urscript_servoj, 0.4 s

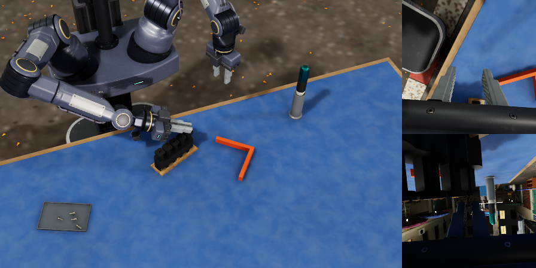R joints 13 65 39 101 68 12 35, 491 136 107, 19 91 -38, -98 20 0, 8. L joints -50 16 -67 113 -5 55 101, 371 300 172, 0 0 -100, 91 41 0, 38. Torso joints 455. Base. Camera 1579 -242 1469, -59 23 -77, 35 94 1
servoj([0.2256, 1.1265, 0.6754, 1.7644, 1.1882, 0.2091, 0.6052]) # right
rq_move(236) # right
servoj([-0.8730, 0.2877, -1.1732, 1.9778, -0.0834, 0.9516, 1.7698]) # left
rq_move(167) # left
set_torso([0.455])
set_base([0.000, 0.000, 0.0000])

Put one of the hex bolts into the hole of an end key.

servoj([0.3817, 1.2823, 0.7972, 1.7672, 1.2191, 0.2352, 0.3902]) # right
rq_move(255) # right
servoj([-0.8695, 0.2921, -1.1717, 1.9852, -0.0815, 0.9368, 1.7693]) # left
set_torso([0.458])
set_base([0.000, 0.000, 0.0001])
